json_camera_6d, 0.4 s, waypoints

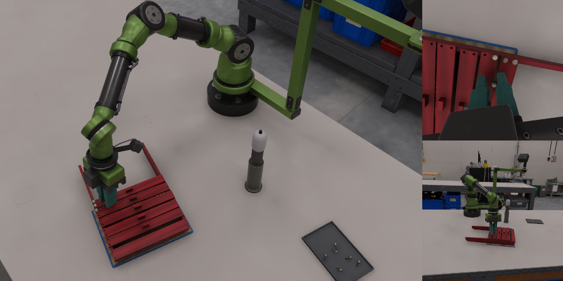R -255 143 1021, -8 76 65, -76 -47 46, 14. Camera 910, 0 -68 -73
{"arm": {"position": [-0.255, 0.143, 1.021], "rotation": [-0.651, 0.456, -0.607, -0.755, -0.470, 0.457], "gripper": 0.014}}

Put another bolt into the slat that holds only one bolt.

{"arm": {"position": [-0.247, 0.144, 1.019], "rotation": [-0.064, 0.626, -0.777, -0.998, -0.042, 0.049], "gripper": 0.014}}
